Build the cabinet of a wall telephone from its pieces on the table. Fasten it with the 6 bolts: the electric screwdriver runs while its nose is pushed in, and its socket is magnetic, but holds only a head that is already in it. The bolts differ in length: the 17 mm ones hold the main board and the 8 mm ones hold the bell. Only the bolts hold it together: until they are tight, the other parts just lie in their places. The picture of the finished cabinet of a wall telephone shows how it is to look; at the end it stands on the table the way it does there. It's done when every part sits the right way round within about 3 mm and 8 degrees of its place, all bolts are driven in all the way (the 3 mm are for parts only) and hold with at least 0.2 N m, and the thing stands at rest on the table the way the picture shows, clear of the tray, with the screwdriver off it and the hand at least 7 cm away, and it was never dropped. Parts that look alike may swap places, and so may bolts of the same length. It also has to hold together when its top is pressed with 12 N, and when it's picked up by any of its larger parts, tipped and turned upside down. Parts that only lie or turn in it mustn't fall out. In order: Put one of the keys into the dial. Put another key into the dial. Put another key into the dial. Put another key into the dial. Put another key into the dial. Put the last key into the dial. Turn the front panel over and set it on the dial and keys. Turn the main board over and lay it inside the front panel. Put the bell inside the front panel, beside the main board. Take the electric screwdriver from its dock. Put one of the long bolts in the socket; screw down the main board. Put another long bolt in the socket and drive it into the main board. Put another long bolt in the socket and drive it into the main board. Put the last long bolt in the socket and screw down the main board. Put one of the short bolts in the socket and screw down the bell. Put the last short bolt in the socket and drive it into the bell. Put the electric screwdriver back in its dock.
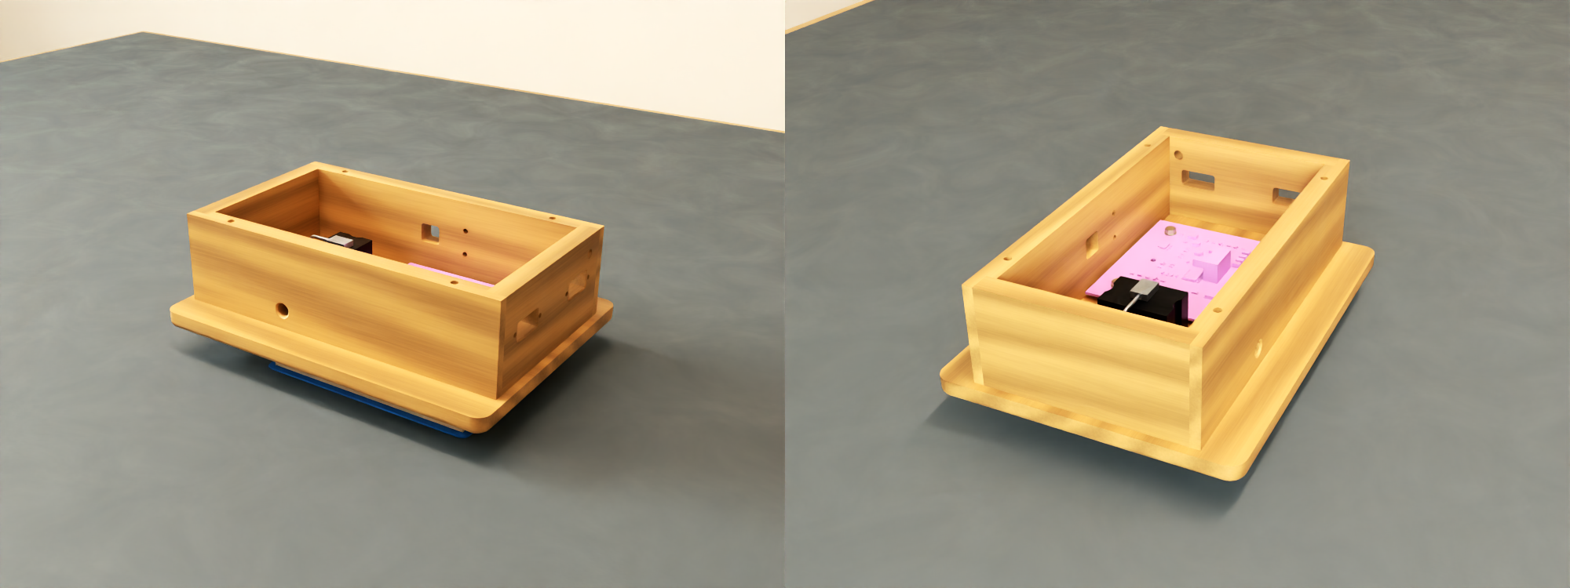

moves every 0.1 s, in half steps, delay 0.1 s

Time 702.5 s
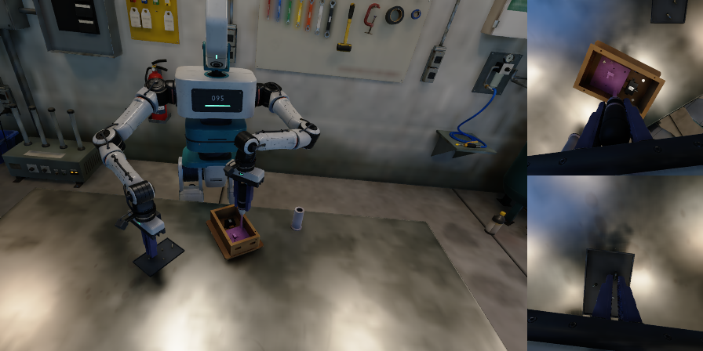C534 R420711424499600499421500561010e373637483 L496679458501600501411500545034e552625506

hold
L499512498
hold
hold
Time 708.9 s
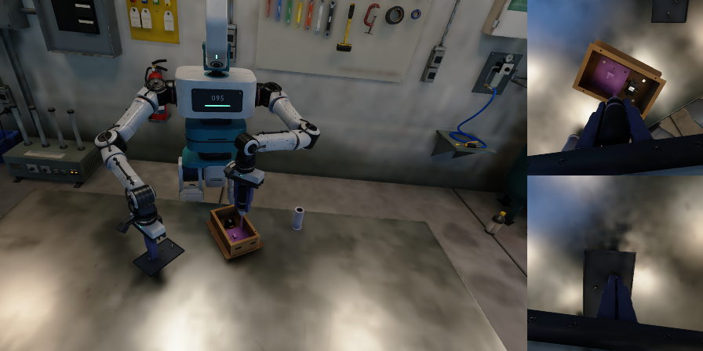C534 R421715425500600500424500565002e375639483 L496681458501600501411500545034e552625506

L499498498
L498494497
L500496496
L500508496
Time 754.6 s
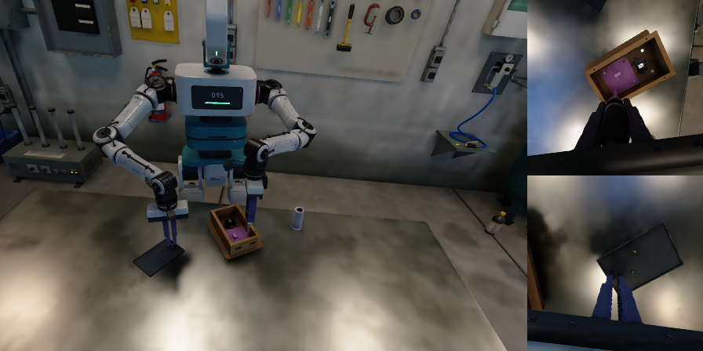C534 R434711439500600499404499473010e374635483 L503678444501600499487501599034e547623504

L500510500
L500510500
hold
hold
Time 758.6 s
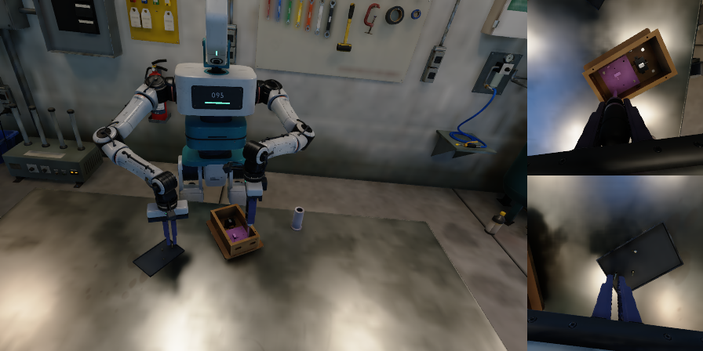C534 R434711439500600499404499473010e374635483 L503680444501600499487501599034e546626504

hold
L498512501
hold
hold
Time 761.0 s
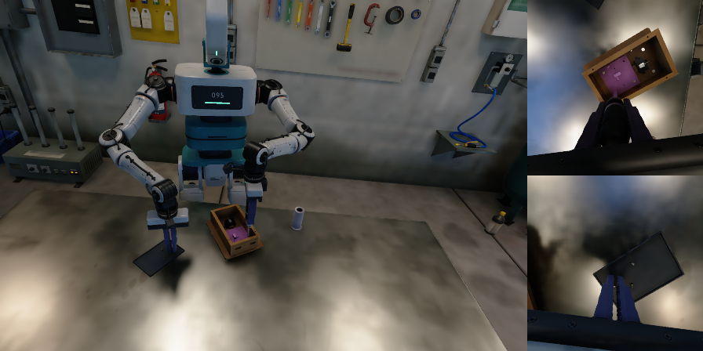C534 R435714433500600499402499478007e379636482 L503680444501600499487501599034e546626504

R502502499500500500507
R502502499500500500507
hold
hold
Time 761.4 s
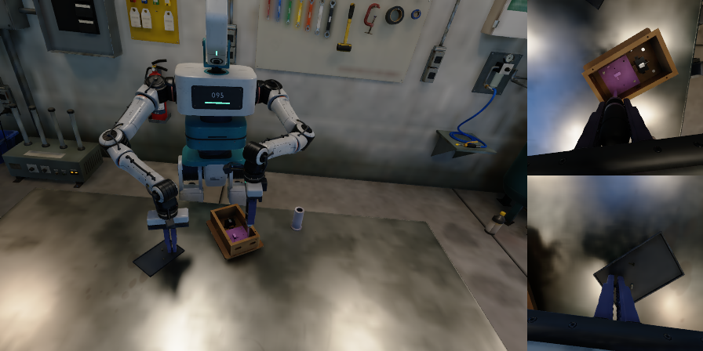C534 R435714433500600499402499478006e379636482 L503680444501600499487501599034e546626504

hold
hold
L497512499
hold
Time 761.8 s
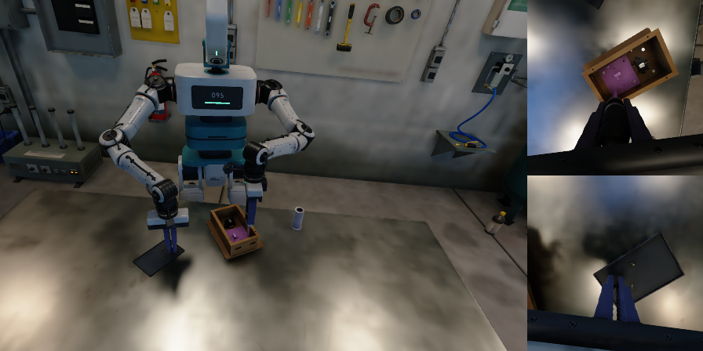C534 R435714433500600499402499478006e379636482 L503681444501600499487501599034e546626504

hold
hold
hold
hold
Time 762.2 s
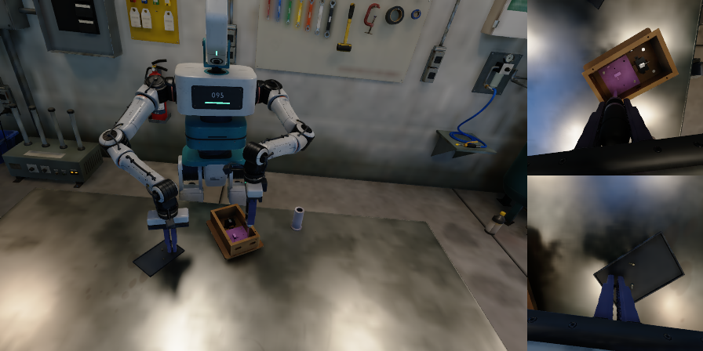C534 R435714433500600499402499478006e379636482 L503681444501600500487501599034e546626504

hold
hold
hold
R499500498500500500490
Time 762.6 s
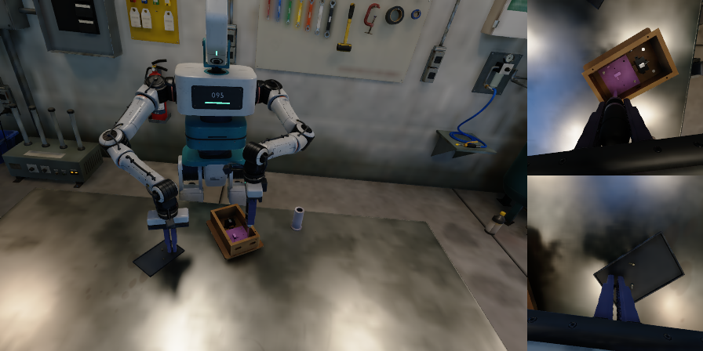C534 R435714433500600499402499478006e379636482 L503681444501600500487501599034e546626504

R496498493
R491496487
R490498485
R493504485
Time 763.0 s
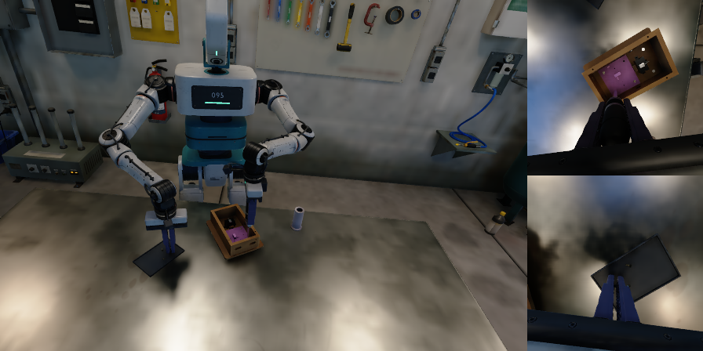C534 R434714432500600499402500478006e379636482 L503681444501600500487501599034e546626504

R496504490
R500502496500500500514
R499502498500500500510 L498510501
hold
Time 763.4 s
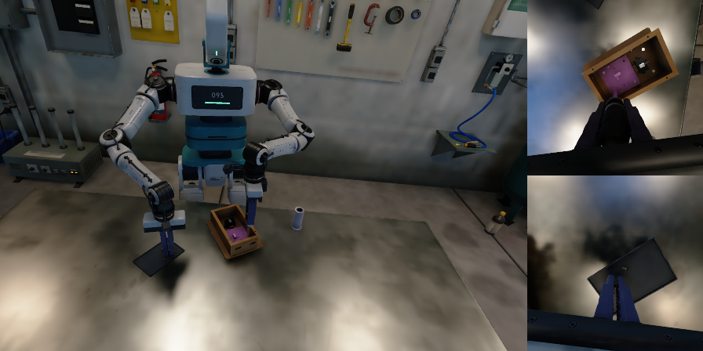C534 R433714430500600499402500478006e380636482 L503681444501600499487501599034e546626504

hold
L497512499
hold
hold
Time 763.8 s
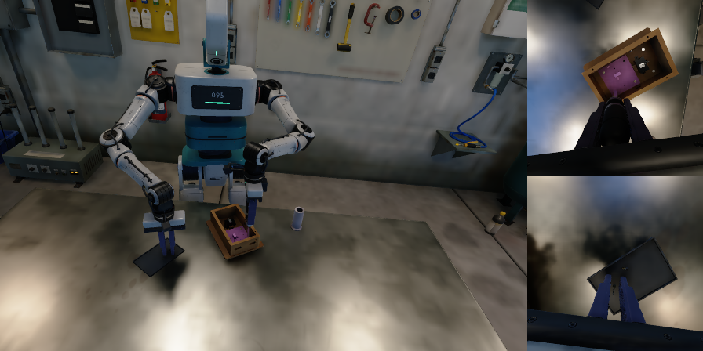C534 R433714430500600499402500478016e380636482 L503681444501600500487501599034e546626504

R500498500
R502496499
R501492497
R499488498
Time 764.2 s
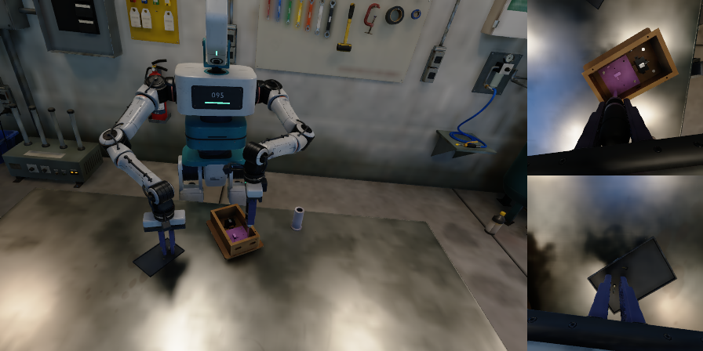C534 R433714430500600499402499478016e380636482 L503681444501600500487501599034e546626504

R499488510
R497492525
R495496529
R493496526
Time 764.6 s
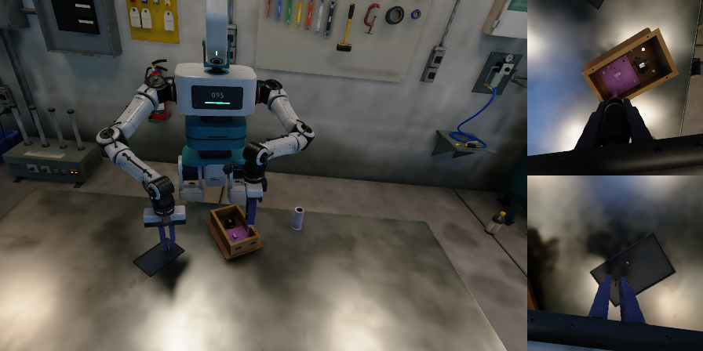C534 R433711434500600499402499478016e377635482 L503681444501600500487501599034e546626504

R496498517
R499500506
hold
hold
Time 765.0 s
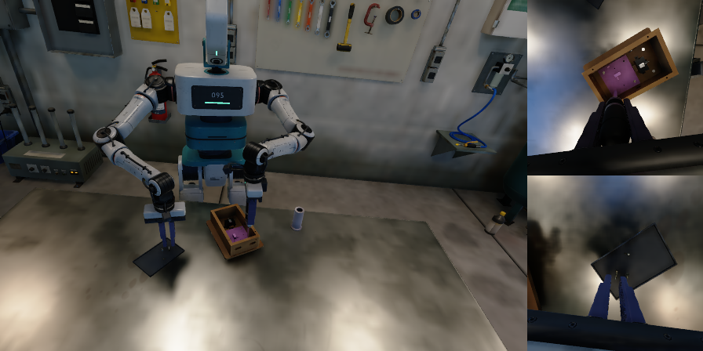C534 R432711437500600499402499478016e374635483 L503681444501600500487501599034e546626504

hold
hold
hold
hold
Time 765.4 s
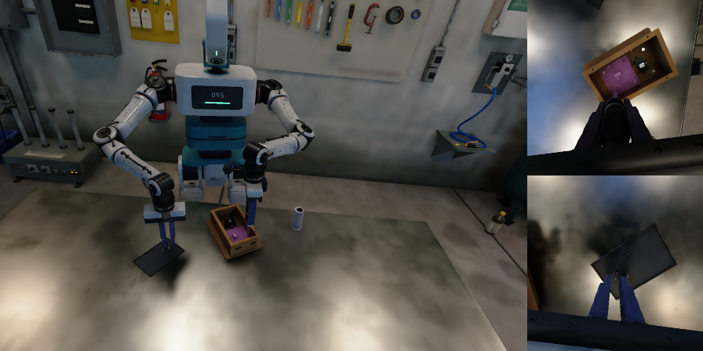C534 R432711437500600499402500478016e374635483 L503681444501600500487501599034e546626504

hold
hold
hold
hold
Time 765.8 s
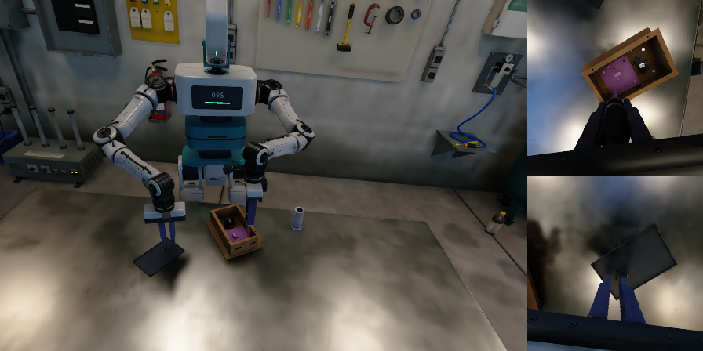C534 R432711437500600499402500478016e374635483 L503681444501600500487501599034e546626504

hold
hold
hold
hold
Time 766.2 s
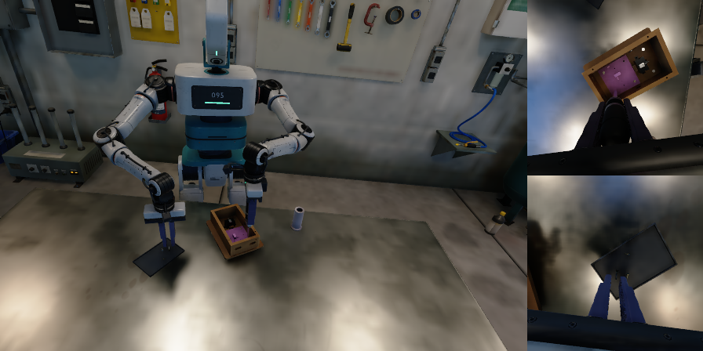C534 R432711437500600499402500478016e374635483 L503681444501600500487501599034e546626504

hold
hold
hold
hold
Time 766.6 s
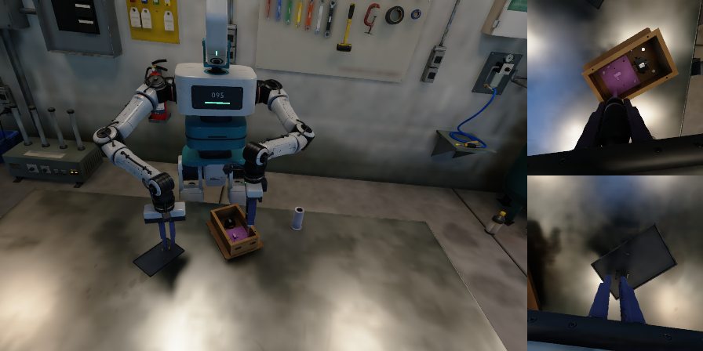C534 R432711437500600499402500478016e374635483 L503681444501600500487501599034e546626504

hold
hold
hold
hold
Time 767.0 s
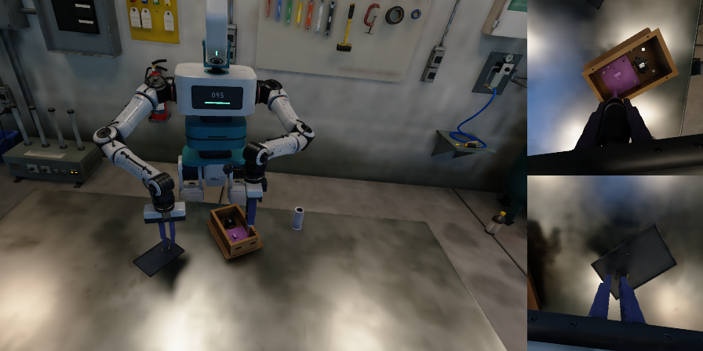C534 R432711437500600499402500478016e374635483 L503681444501600500487501599034e546626504

hold
hold
hold
hold
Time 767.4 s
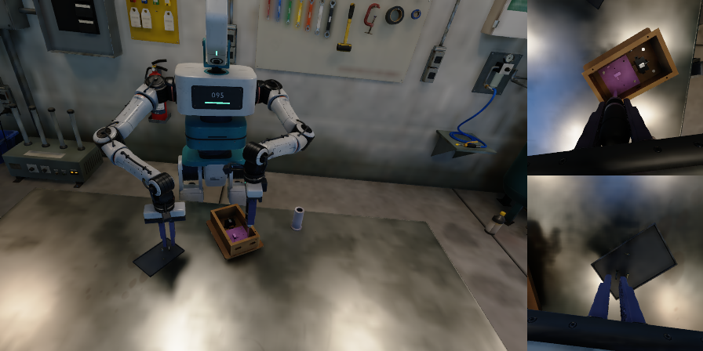C534 R432711437500600499402500478016e374635483 L503681444501600500487501599034e546626504

hold
hold
hold
hold
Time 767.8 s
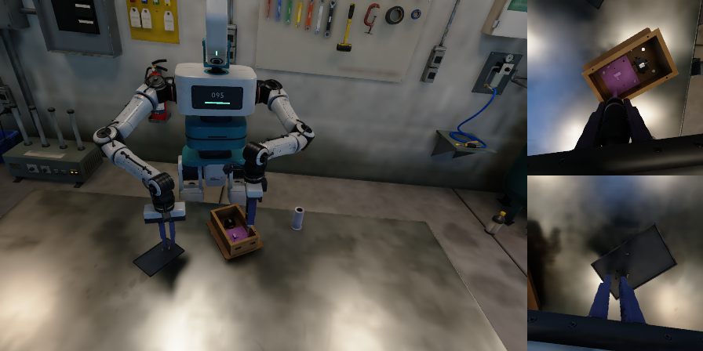C534 R432711437500600499402500478016e374635483 L503681444501600500487501599034e546626504

hold
hold
R500502500500500500493
R499506498500498500500
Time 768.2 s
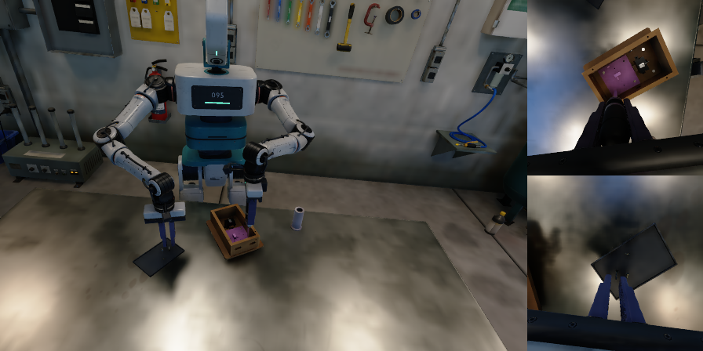C534 R432711437500600499402500478016e374635483 L503681444501600500487501599034e546626504

R501514497500496500500
R501516497
R497512499
R496508498
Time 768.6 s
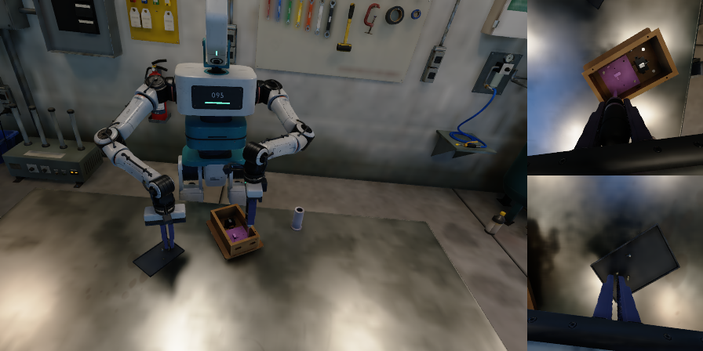C534 R432713436500600499403500476008e374636483 L503681444501600500487501599034e546626504

R499508498
R499508498
R500506500
R500504500
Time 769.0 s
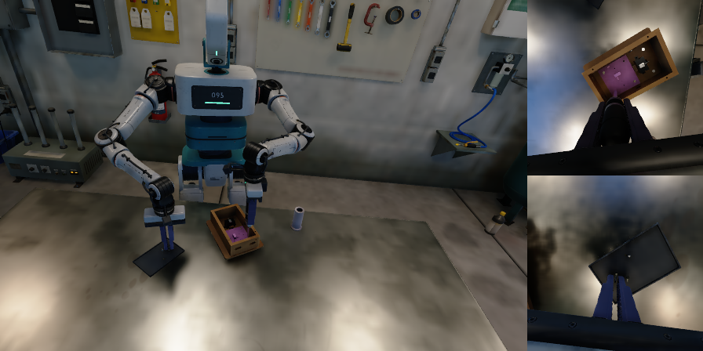C534 R432714436500600499403500476008e374637484 L503681444501600500487501599034e546626504

hold
R501502497500498500492
hold
hold
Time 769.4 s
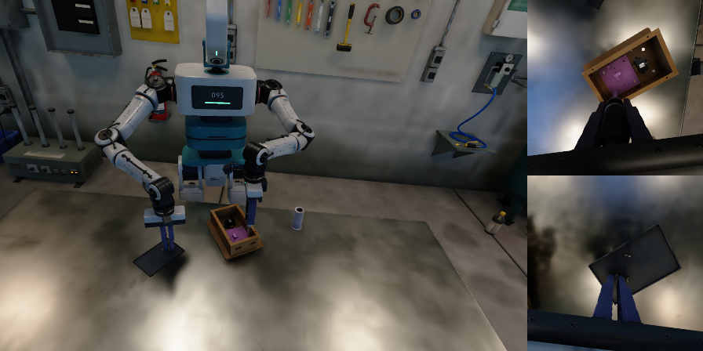C534 R432715436500600499403499476008e374637484 L503681444501600500487501599034e546626504

R500500500
hold
hold
hold
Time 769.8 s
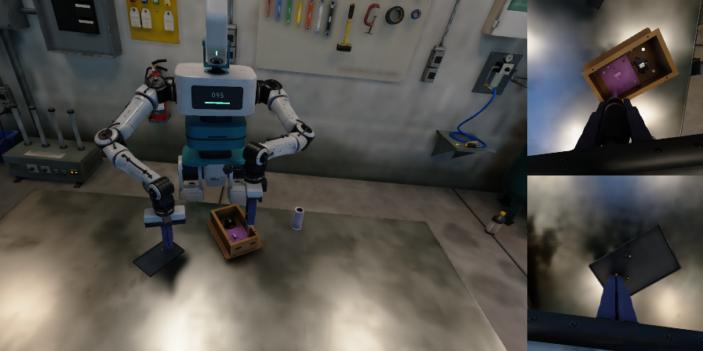C534 R432715436500600499403499475002e374637484 L503681444501600500487501599034e546626504

hold
hold
hold
hold
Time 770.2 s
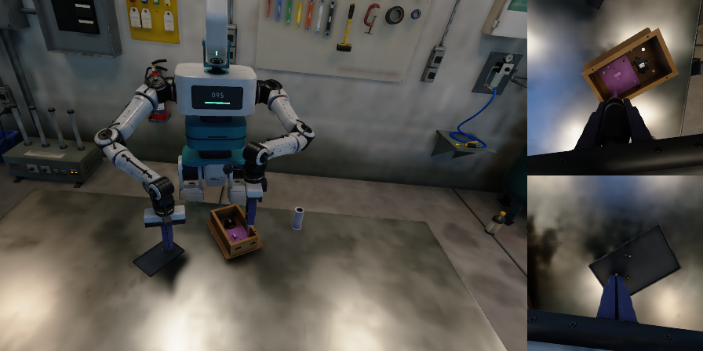C534 R432715436500600499403499475002e374637484 L503681444501600500487501599034e546626504

hold
hold
L498508501
L497500499
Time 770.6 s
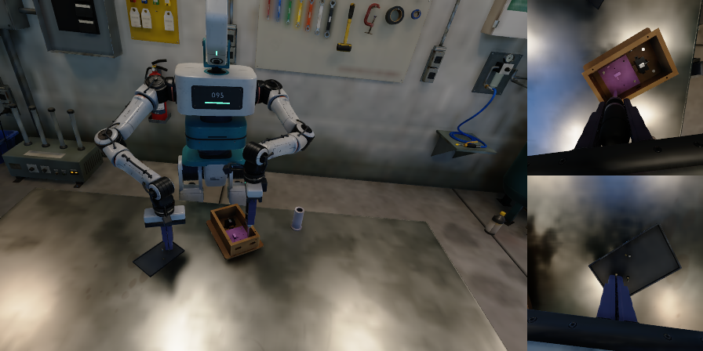C534 R432715436500600499403499476002e374637484 L503681444501600500487501599034e546626504

L497494499
L497494499
hold
L497508499
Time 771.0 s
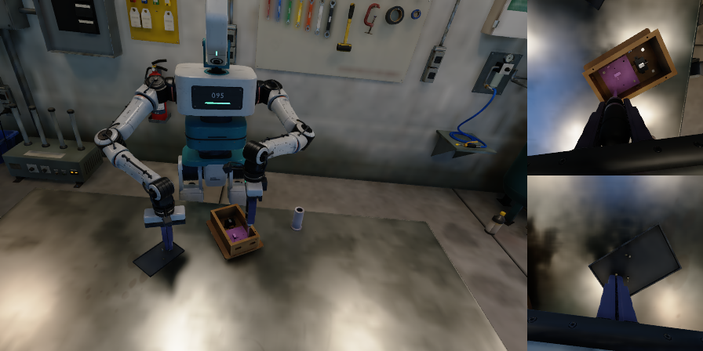C534 R432715436500600499403499475002e374637484 L503680444501600500487500599034e546626504

L497516499
L497516499
hold
hold
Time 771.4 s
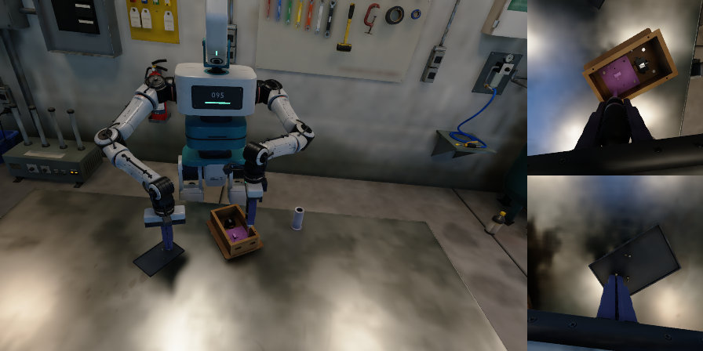C534 R432714436500600499403499475002e374637484 L503681444501600500486500599034e546626504

hold
hold
hold
hold
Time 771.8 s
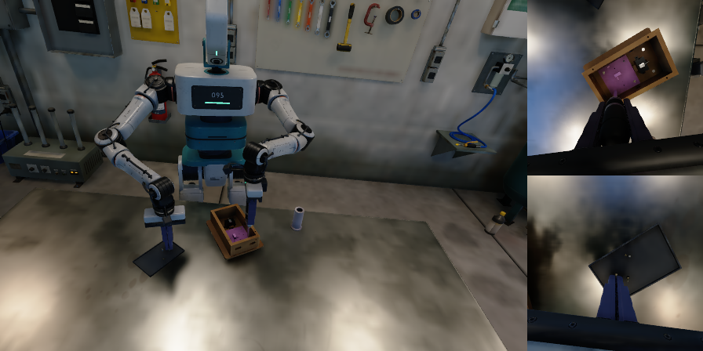C534 R432715436500600499403499476002e374637484 L503681444501600500487500599034e546626504

hold
hold
hold
hold
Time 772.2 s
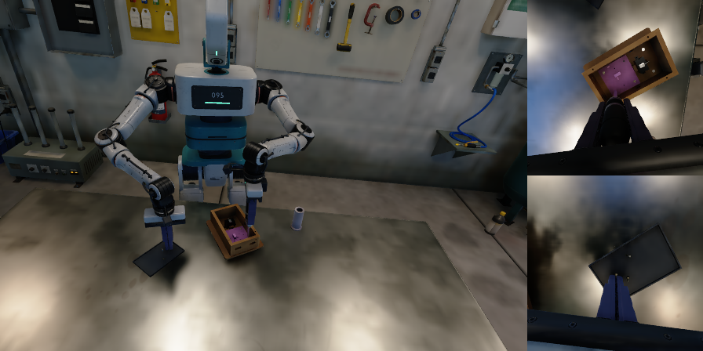C534 R432715436500600499403499475002e374637484 L503681444501600500487500599034e546626504

hold
hold
hold
hold
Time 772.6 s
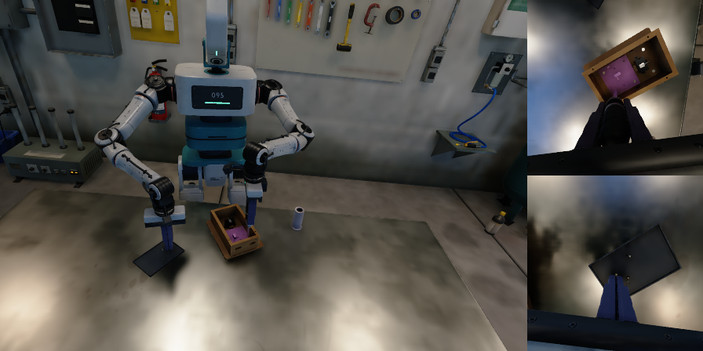C534 R432715436500600499403499475002e374637484 L503681444501600500487500599034e546626504

hold
hold
hold
hold
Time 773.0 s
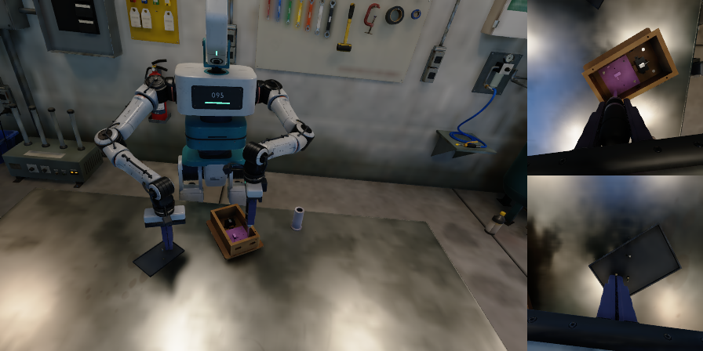C534 R432715436500600499403499475002e374637484 L503681444501600500487500599034e546626504

hold
hold
hold
hold
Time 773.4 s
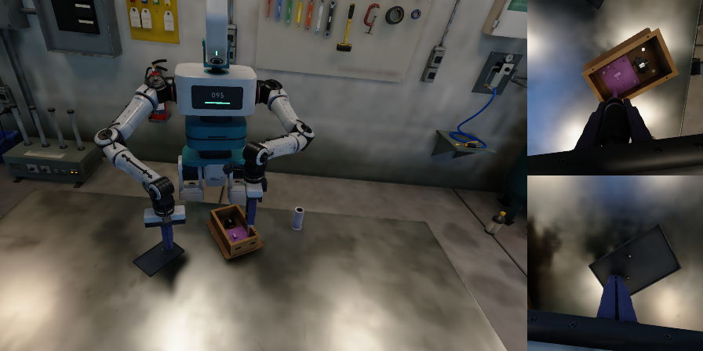C534 R432715436500600499403499475002e374637484 L503681444501600500487500599034e546626504

hold
hold
hold
hold
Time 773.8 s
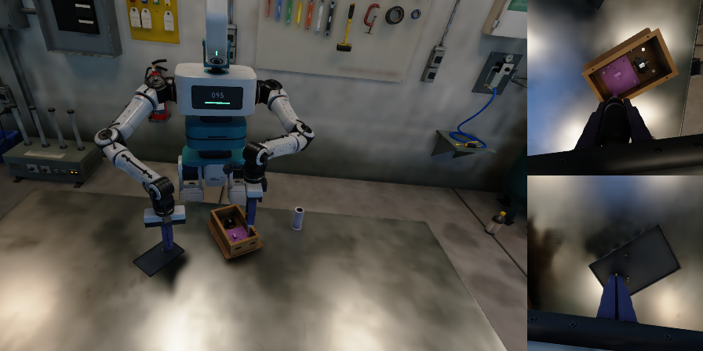C534 R432715436500600499403499475002e374637484 L503681444501600500487500599034e546626504

hold
hold
hold
hold
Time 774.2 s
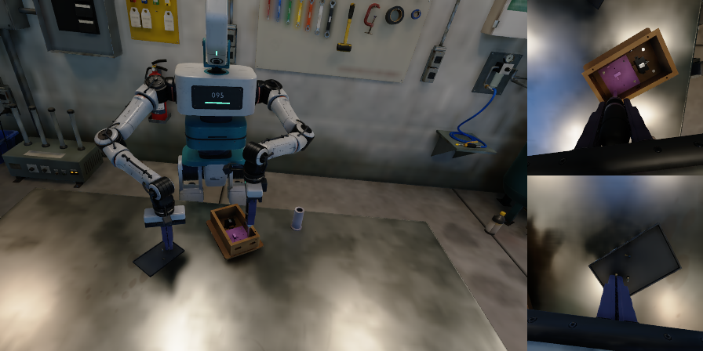C534 R432715436500600499403499475002e374637484 L503681444501600500487500599034e546626504

hold
hold
hold
hold
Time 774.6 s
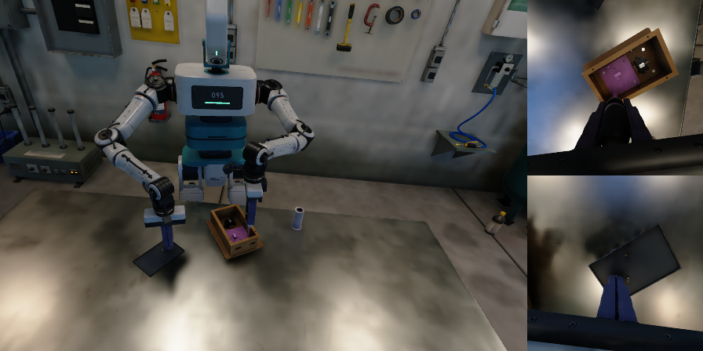C534 R432715436500600499403499475002e374637484 L503681444501600500487500599034e546626504

hold
hold
hold
hold
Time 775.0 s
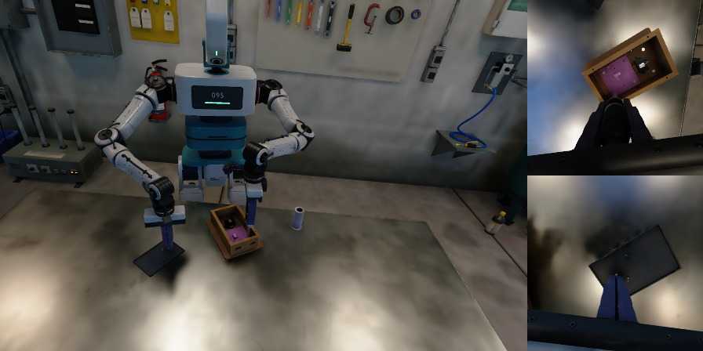C534 R432715436500600499403499475002e374637484 L503681444501600500487500599034e546626504

hold
hold
hold
hold
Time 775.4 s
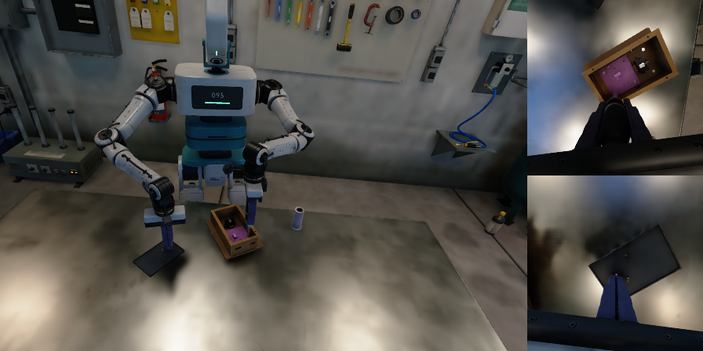C534 R432715436500600499403499475002e374637484 L503681444501600500487500599034e546626504

hold
hold
hold
hold
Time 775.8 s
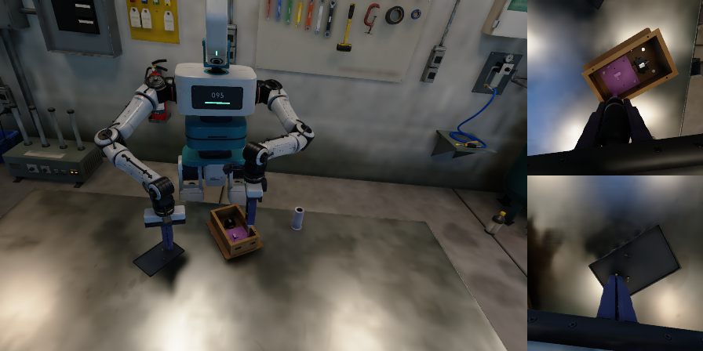C534 R432715436500600499403499475002e374637484 L503681444501600500487501599034e546626504

hold
hold
hold
hold
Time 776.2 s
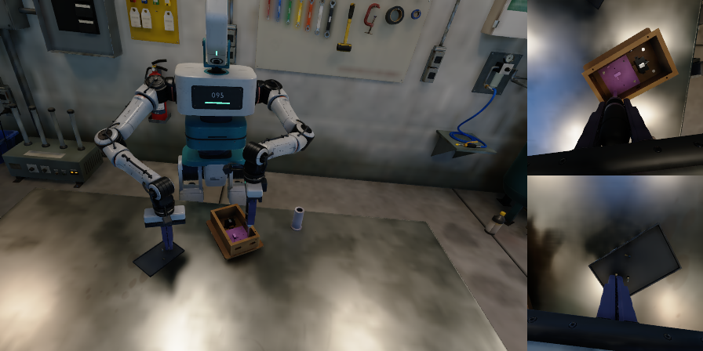C534 R432715436500600499403499475002e374637484 L503681444501600500487501599034e546626504

hold
hold
hold
hold
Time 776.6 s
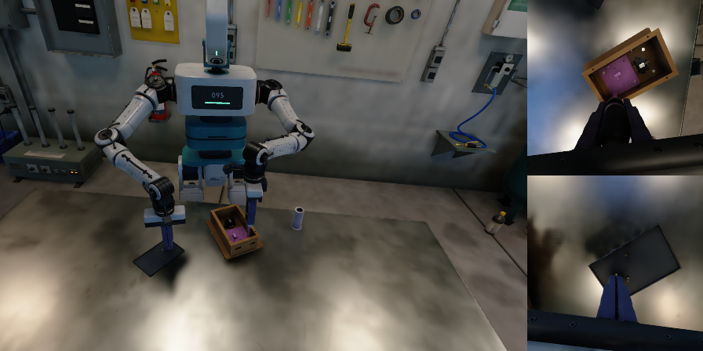C534 R432715436500600499403499475002e374637484 L503681444501600500487501599034e546626504

R500494500499500498500 L497504499
R503472501495496496500 L500484500
R507458503487486491500 L501458502
R513458509475472483500 L500428500
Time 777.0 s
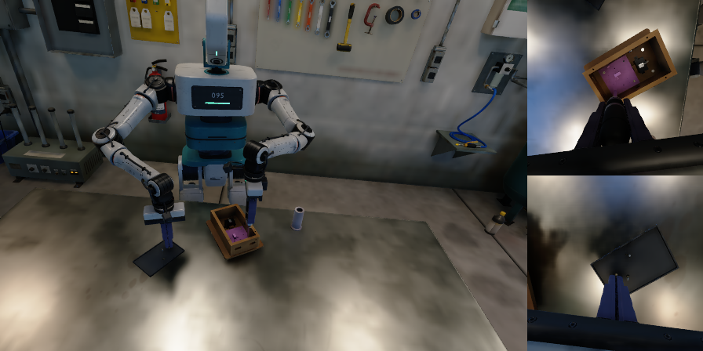C534 R432709436503600494404501471002e370635485 L503677444500600500487501599034e547625504

R520464516465462475500 L493410500500500504500e502442489
R522464517462460474500e419494545 L471412499500498512500e499440491
R524464515459460476500 L451424501501498521500e497450495
R525462517457462478500 L424442504502498532500
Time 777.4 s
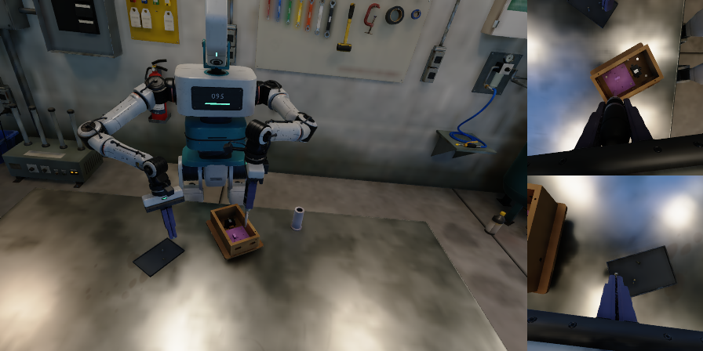C534 R437701439525592470418504443002e353634494 L497659444491600500486499599034e546613502

R523464521455462479500 L404460506501496539500e491500496
R522460517454464480500e442496554 L396468507503496541500
R522458517453466482500 L398468508501498539500e488520496
R522458519451468484500 L410476508501498535500
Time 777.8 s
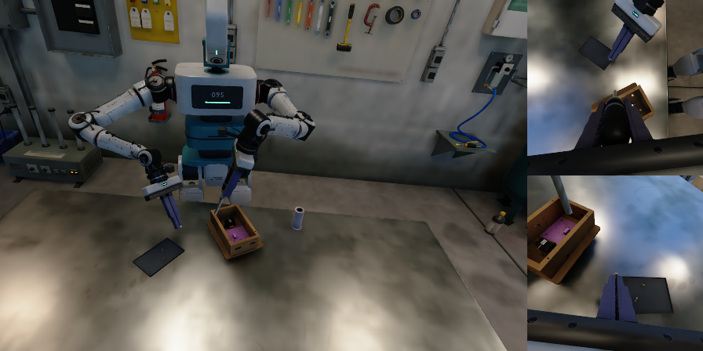C534 R442693443548572451436491424002e341633505 L476651446463593501485493599034e544616501

R519458519454470484500 L427482504498498527500
R515470516462476489500 L450504503500498514500
R512480511473484491500 L474516500500498507500
R505490504488492496500 L490514499
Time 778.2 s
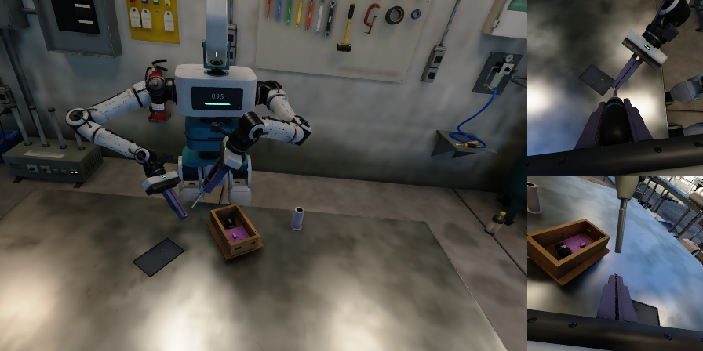C534 R445686447564552443449473419002e335633514 L464651446451587500485491598034e542620501

R501498502
R500502500500500500500
hold
hold
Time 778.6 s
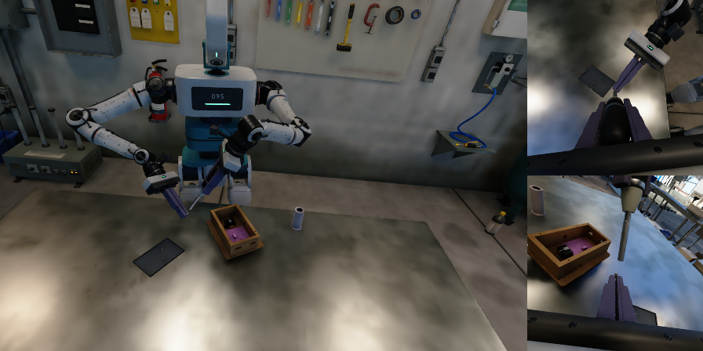C534 R445685447565551443450472418002e335633514 L464652446450587500485491598034e542621501

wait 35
R500498500
R502490499
R504482500
R507478500
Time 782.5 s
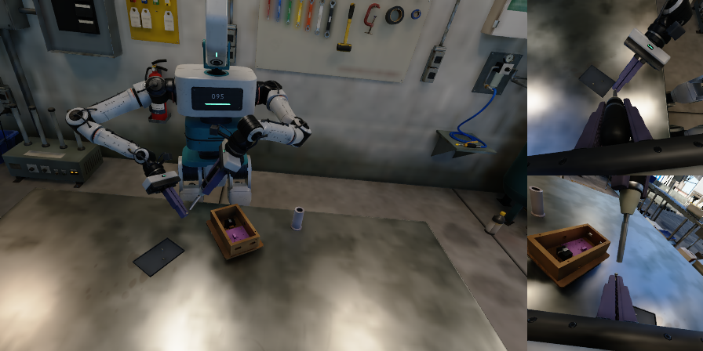C534 R446684447565551443450472418002e335633514 L464652446450587500485491598034e542621501

R510478501
R508482502
R508484502
R506488501
